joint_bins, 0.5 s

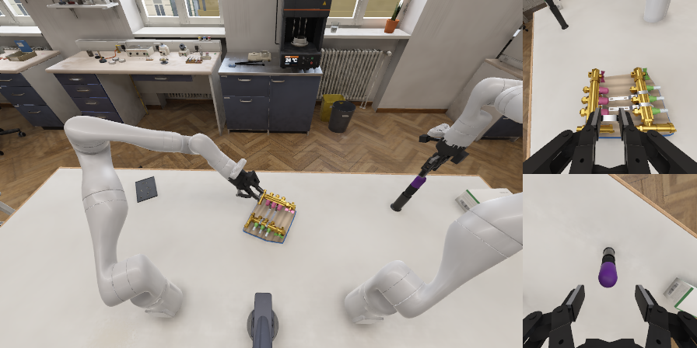R joints -58 36 -40 72 23 80 49, 479 -639 263, 0 0 -100, 50 -86 0, 71. L joints -29 65 -72 105 24 37 81, 441 34 143, -18 -70 -69, -89 42 -19, 26. Camera -81 2 826, 68 2 -73, 3 -100 0

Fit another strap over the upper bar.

128 128 128 128 128 128 128 211 163 132 148 133 146 75 123 68
